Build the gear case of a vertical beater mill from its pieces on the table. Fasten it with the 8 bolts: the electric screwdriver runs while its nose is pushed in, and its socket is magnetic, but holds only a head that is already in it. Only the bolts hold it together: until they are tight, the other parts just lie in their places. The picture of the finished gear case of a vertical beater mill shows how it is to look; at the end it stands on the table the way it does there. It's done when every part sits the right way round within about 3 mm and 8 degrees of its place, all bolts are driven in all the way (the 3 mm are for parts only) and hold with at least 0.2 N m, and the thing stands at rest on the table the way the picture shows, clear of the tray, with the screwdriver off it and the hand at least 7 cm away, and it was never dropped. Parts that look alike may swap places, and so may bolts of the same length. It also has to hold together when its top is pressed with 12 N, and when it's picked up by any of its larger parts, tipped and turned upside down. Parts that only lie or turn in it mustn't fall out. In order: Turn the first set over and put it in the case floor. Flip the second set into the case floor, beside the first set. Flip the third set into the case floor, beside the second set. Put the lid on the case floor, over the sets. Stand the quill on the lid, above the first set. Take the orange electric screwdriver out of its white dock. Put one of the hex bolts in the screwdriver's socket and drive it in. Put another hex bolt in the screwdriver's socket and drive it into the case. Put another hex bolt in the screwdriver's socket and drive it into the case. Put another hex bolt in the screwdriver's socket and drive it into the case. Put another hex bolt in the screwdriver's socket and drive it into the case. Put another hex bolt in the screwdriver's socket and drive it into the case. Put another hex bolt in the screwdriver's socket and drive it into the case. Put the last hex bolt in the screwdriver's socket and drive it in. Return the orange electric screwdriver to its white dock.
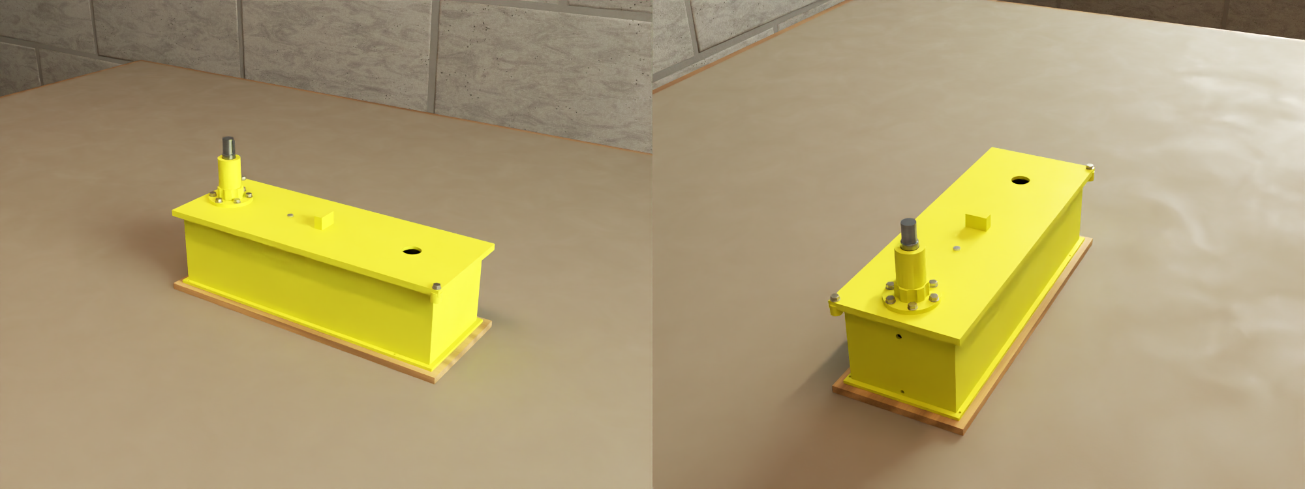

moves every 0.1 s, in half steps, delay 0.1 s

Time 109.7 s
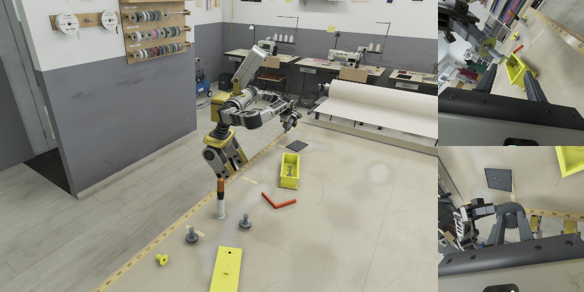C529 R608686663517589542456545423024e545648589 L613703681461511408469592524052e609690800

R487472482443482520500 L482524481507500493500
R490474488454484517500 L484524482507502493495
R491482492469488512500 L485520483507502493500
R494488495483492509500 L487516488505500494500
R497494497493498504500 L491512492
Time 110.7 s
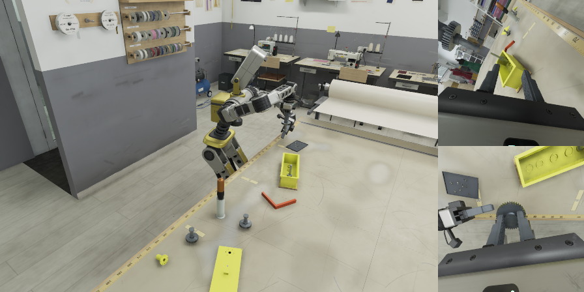C529 R605679659500600500465500406024e557631606 L607711676462520410477592530044e613691795

hold
hold
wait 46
R500500497500504500500
R500502492500512500500
R499506477500528500500e486494489
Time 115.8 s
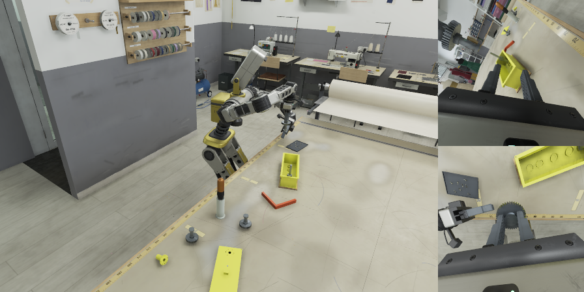C529 R605679659500600500464500407024e557631606 L607711676462520410476592531040e613691795

R499510466500546500500
R499512455500560500500
R501514446500570500500
R503516442500576500500
R501516441500578500500e470498480
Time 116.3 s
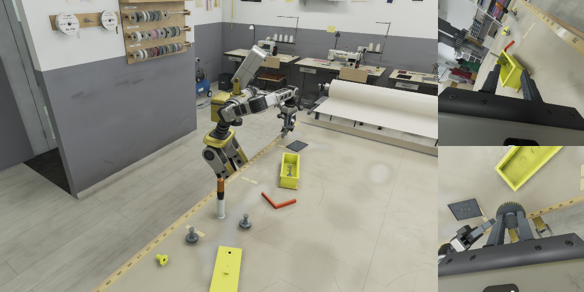C529 R605683649500600500427500432024e551631601 L607711676462520410476592531040e613690795

R501514441499578499500
R501514443499576499500
R501516443500576500500
R500516442500578500500e476502485
R498514441500578500500
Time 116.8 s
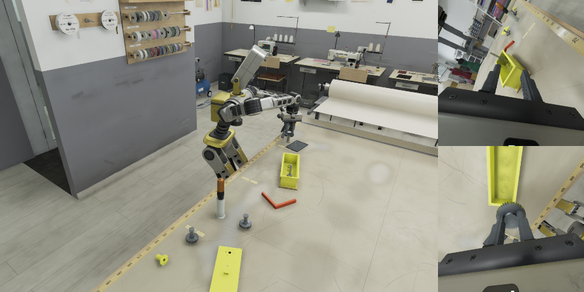C529 R605688633500600500400500498024e544632595 L607711676462520410476592531040e613690795

R498514443500578500500
R500516442499578501500
R500516442499576501500e481502493
R500516442500576500500
R500514442499576499500
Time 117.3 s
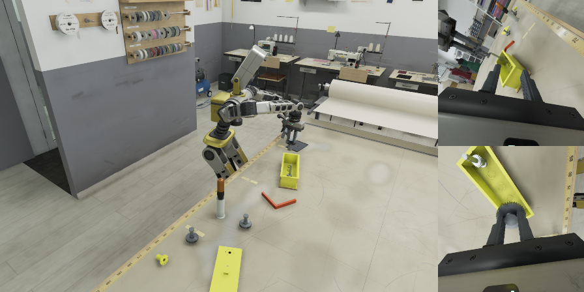C529 R605693618499600500424499565024e538633592 L608711676462520410476592531040e613690795

R500514442497578500500
R500516445500578500500
R500520448500574500500
R500524448500568500500e493520487
R499526458499554501500
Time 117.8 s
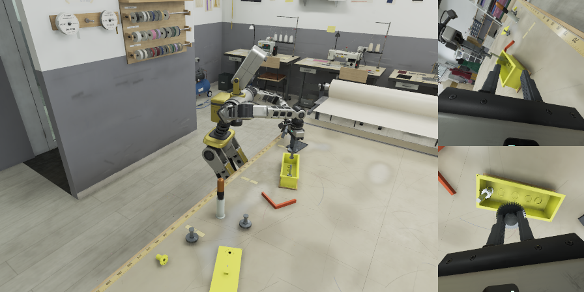C529 R605698601500600500492499600024e535637589 L607711676462520410476592531040e613690795

R499530472497536500500
R500526486499520499500
R500520497
R499510501500502500500
hold
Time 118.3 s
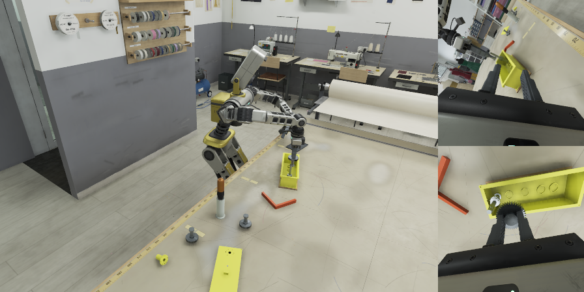C529 R605705596500600500517500599024e535640587 L607711676462520410476592531040e613690795

R501498501
hold
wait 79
R499502501
R496506504
R493520507493502502500e501514496
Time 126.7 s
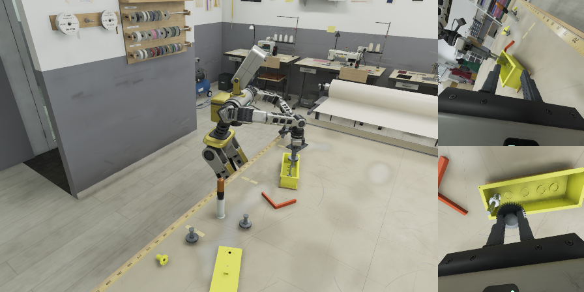C529 R606706596500600500517500599024e535640587 L607711676462520410476592531040e613690795

R493534507486502503500
R496546504480500506500
R499550501478500506500e530510506
R500548500479500505500e528524502
R500542500483500503500
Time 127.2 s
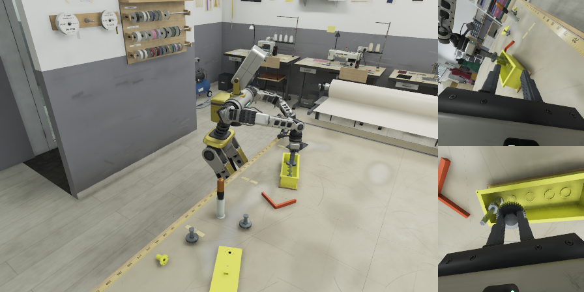C529 R604716597496599486517514597024e539643588 L608711676462520410476592531040e613690795

R499534499
R497526500
R499518499
R500512500499500501500
R500506500
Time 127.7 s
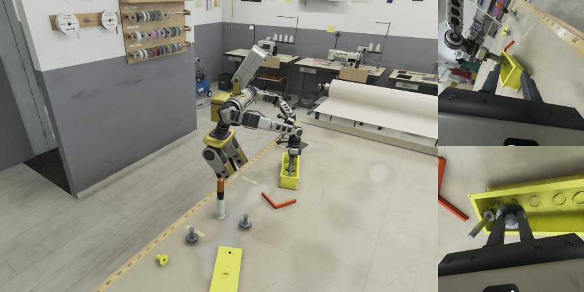C529 R604725597495598479517522596024e543648588 L607711676462520410476592531040e613690795

hold
R500498500
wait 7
R500500500
R501502501
R500504503
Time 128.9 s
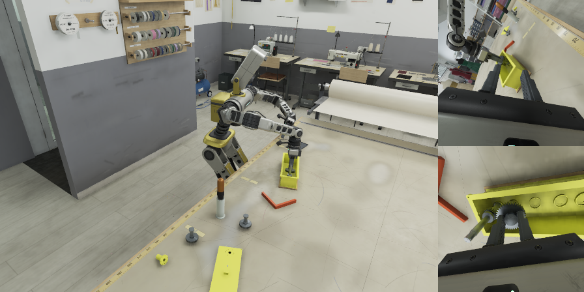C529 R604727597494597479517522596024e543648588 L607711676462520410476592531040e613690795

R499506501
R499504501
R500502503
hold
R500500503
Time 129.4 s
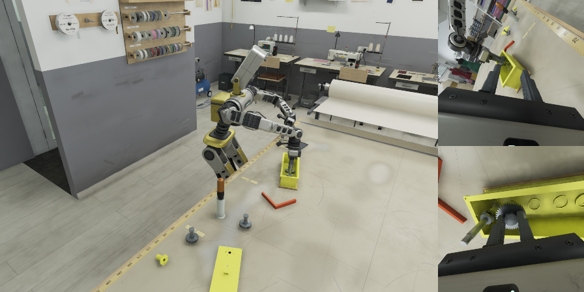C529 R604728598494597479517522596024e543648588 L607711676462520410476592531040e613690795

R500500503501500499500
R499500501504500498500
R499500499507500498500
R499500499508500497500
R499500499508500497500
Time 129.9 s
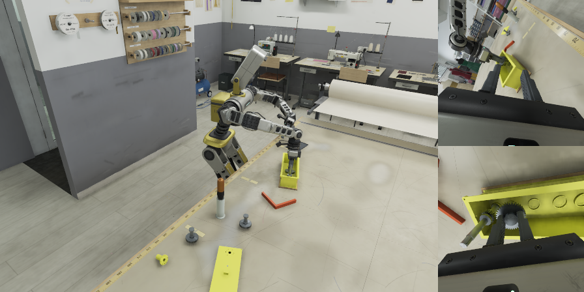C529 R604728597496598482517518597024e542649587 L607711676462520410476592531040e613690795

R499500499508500500500
R499500499508500500500
R499500499508500497500
R497500497508500497500
R498500496510500498500
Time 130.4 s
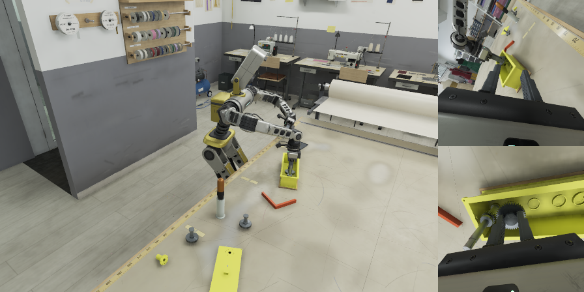C529 R604729596497599488518512598024e540650586 L607711676462520410476592531040e613690795

R500500497510500498500
R500500497510500498500
R500500497507498498500
R500500497507496498500
R500498497507500498500
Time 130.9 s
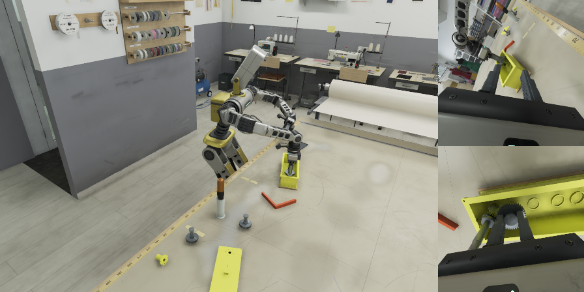C529 R604729595499600496517504599024e537652585 L607711676462520410476592531040e613690795

R499498499504504498500
R499498499504504498500
hold
R501500499503500500500
R500500500
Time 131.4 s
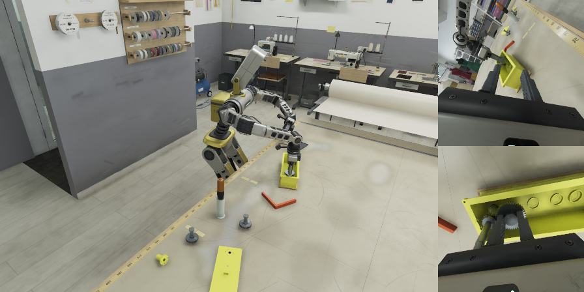C529 R603729595500600500518500598024e535653584 L607711676462520410476592531040e613690795

hold
hold
hold
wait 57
R500500500500500500514
R500502500
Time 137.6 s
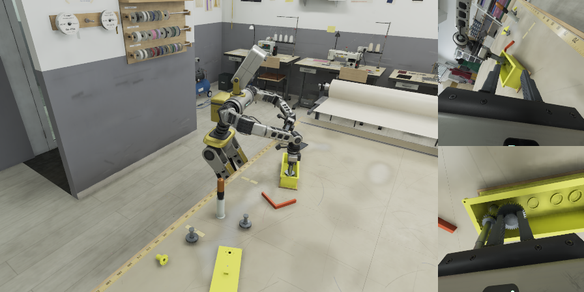C529 R603729595500600501518499598025e535653584 L607711676462520410476592531040e613690795

R500502500501500499488
hold
R499500499500500500506
R500494500
R500486500
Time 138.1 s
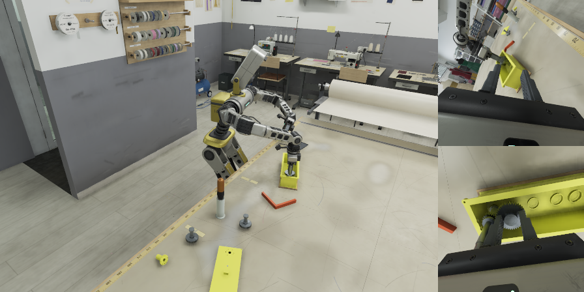C529 R603729595500600501518499598032e535653584 L607711676462520410476592531040e613690795

R500470500
R500456500500500500507
R500442500
R500430500
R500436500
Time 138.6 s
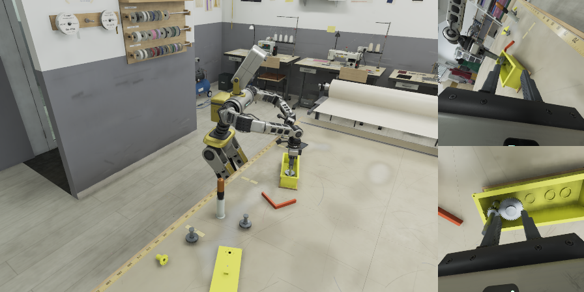C529 R603718595500600501518499598039e533650584 L607711676462520410476592531040e613690795

R500454500
R500474500
R501490499500500500504
hold
hold
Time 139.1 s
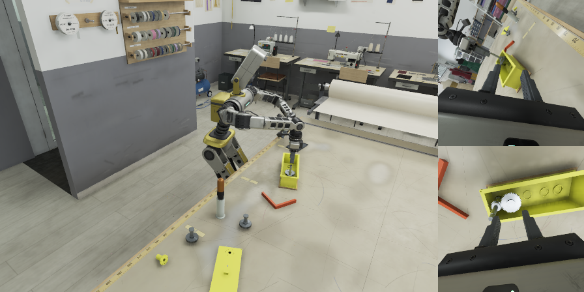C529 R603709595500600501518499598043e532647584 L607711676462520410476592531040e613690795

hold
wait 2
R499500501500500500503
hold
R500500500500500500494
hold
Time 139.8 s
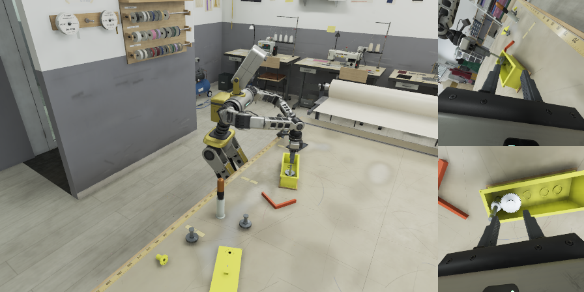C529 R603709595500600501518499598041e532647584 L607711676462520410476592531040e613690795

hold
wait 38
R497494500 L500500503503500497500
R494486500 L500502508511500494500
R487468505 L503506517524500489500
R479448508e479476502 L506512528538500483500
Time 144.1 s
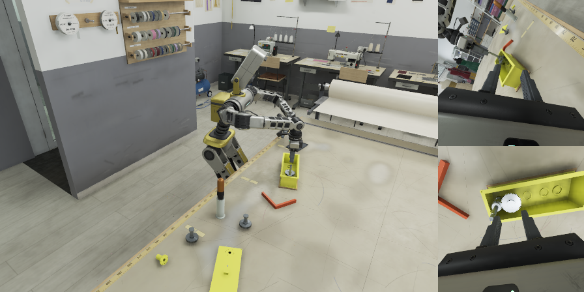C529 R603708595500600501518499598040e532646584 L607711676462524411478591534040e613688795

R468432514 L511514541552500477500
R461422518 L516514550561500473500
R458424518 L520516555567500473500
R461430515 L520516557568500471500e522426468
R469446512e476484502 L522514559570500470500
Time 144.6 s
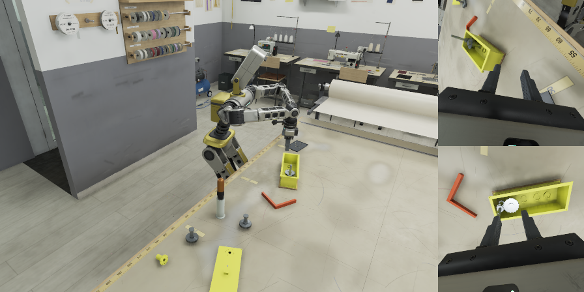C529 R593688599501600501518499598040e521639584 L611715689474575439496563578040e619664793

R479466508 L520510560570500470500e522436444
R486486503 L517508557564500473500
R496490502 L517500549556500476500
L514502538543500483500
L509500525529500489500
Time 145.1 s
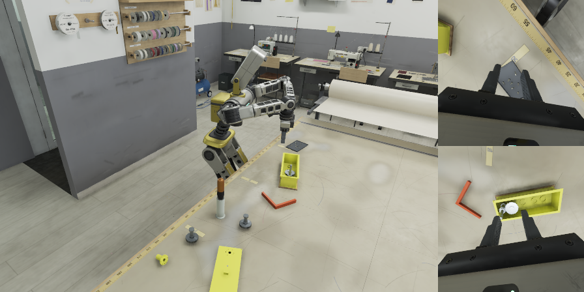C529 R589681600500600501518499598040e519639584 L617717704497599489505511599040e623651780

L503500514517500494500
hold
hold
hold
hold
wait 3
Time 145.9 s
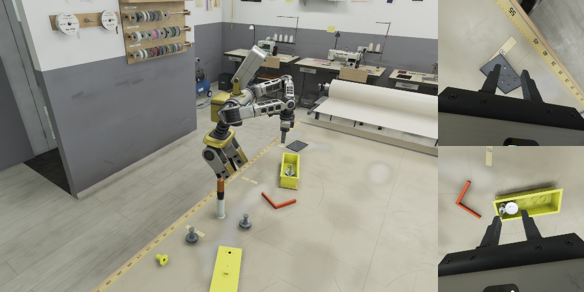C529 R589682600500600501518499598040e519639584 L618717707501600500505500600040e624650777

B499500503
R506500503500498500500 L500500506 B497500508
R513500507500496500500 L500500511500498500500 B495500515
R519500512500494500500 L502500518500494500500 B492500522
R523500516500494500500 L499500521500494500500 B490500530
R522498518500494500500 L498500523500494500500 B488500536
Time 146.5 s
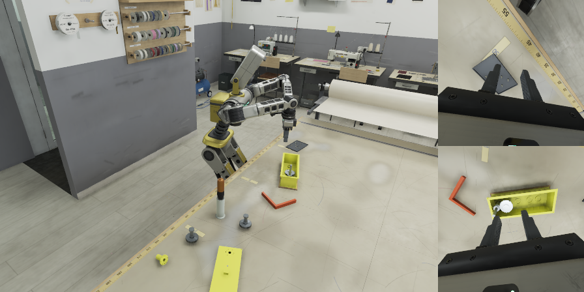C529 R594682605500600501511499599040e525638586 L616717714501600500499500600040e618650784

R522500518500494500500 L498500523500494500500 B486499542
R520500516500494500500 L498500520500494500500 B484499548
R519500518500494500500 L496500519500494500500 B482499554
R518500519500494500500 L498500520500494500500e488496519 B480499560
R515500519500494500500 L496500519500494500500 B479499565
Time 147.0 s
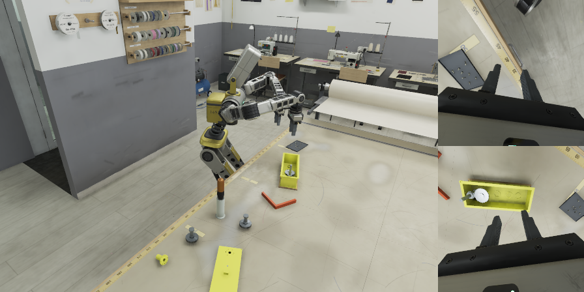C529 R608682627499600501489499599040e544636594 L605717737501600500477500597040e594651807

R513498518 L493498516500496500500 B477498569
R512500517500496500500 L495500514500496500500 B476498572
R508500515 L495500511500496500500 B475498576
R506500514501496499500 L493500510 B474498579
R505500513 L493500510500498500500 B473498581
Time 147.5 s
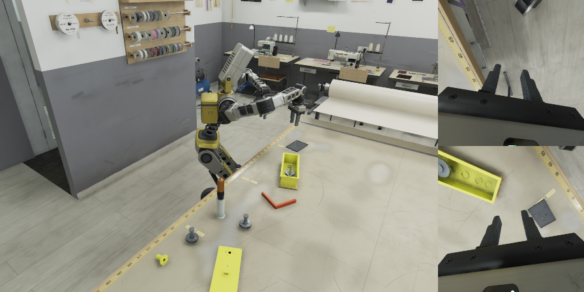C529 R617682665499600501457499590040e568635616 L577717768501600500446501584040e539651832

R502500510499498499500 L495498509500496500500 B473498583
R502500510499498499500 L495500506 B472498584
R503500508500498500500 L496500504 B472498585
B472498585
B472498584
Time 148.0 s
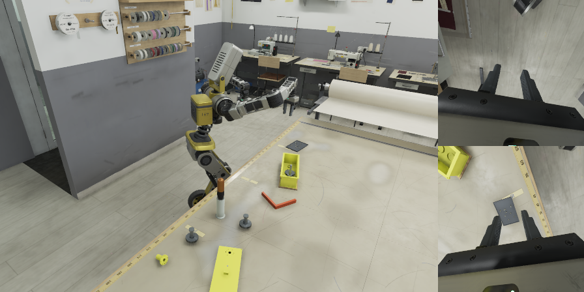C529 R611682703499600500429499571040e581634641 L540717787501600500421501561040e482652836

L501500499 B472498583
R498500496 L503500497 B473498581
R501500493 L506500497 B474498579
R504500490500502500500 L507500496501502501500 B475498575
R502500489 L507500496 B476498572
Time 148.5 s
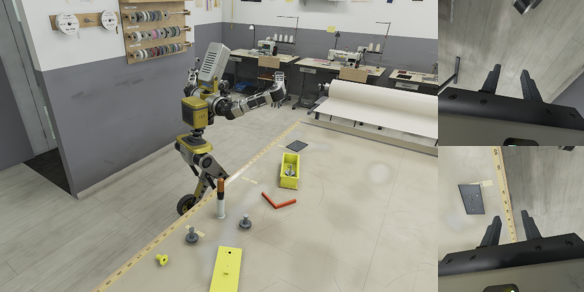C529 R597682731499600500413499549040e585635660 L506717793501600500407501537040e442652826

R504500487500504500500 L508500497500502500500 B478499568
R505500486 L511500497500504500500 B479499564
R507500484500504500500 L513500498500504500500 B481499559
R509500481500504500500 L514500497500504500500 B482499554
R511500480500504500500 L517500497500504500500 B484499548
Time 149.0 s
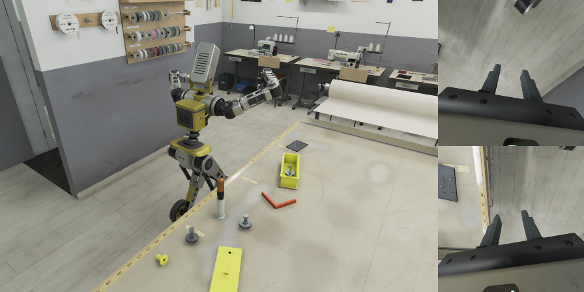C529 R579681749499600500404499528040e584635677 L477717789500600501401500516040e408651806

R511502480500506500500 L518500498500506500500 B486499542
R512502478500506500500 L518500498500506500500 B489500535
R513500477500506500500 L521500498500506500500 B491500529
R513500477500506500500 L520500499500506500500 B493500522
R515500476500506500500e503502473 L521500498500506500500 B495500515
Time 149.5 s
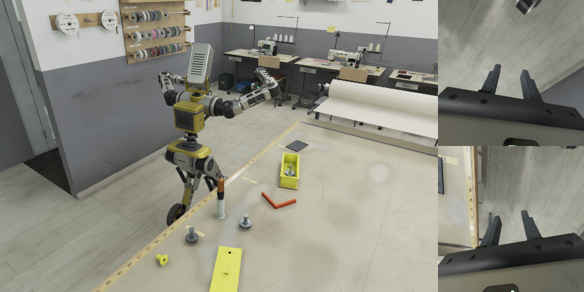C529 R569681754499600500402499518040e583637684 L463717783500600501400500506040e392650791

R515500476500506500500 L523500499500506500500 B497500508
R515500476500506500500 L523500499500506500500 B497500501
R515502476500506500500 L521500498500506500500 B493500496
R512500478500506500500 L518500498500506500500e520492505 B485500492
R509498481500504500500 L514498497 B476500489
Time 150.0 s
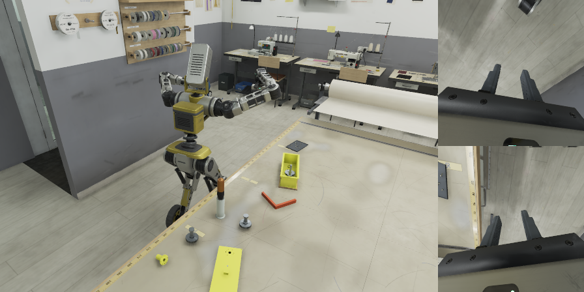C529 R571682748499600500402499522040e584638678 L466717781500600500400500509040e395650790

R505498483500504500500 L511498497501504499500 B468501485
R507500484 L511500497500504500500 B460501482
R505498486500502500500 L511500497500504500500 B454501479
R507498484500502500500 L510500495 B448501476
R505500486500504500500 L511500497500502500500 B443501473
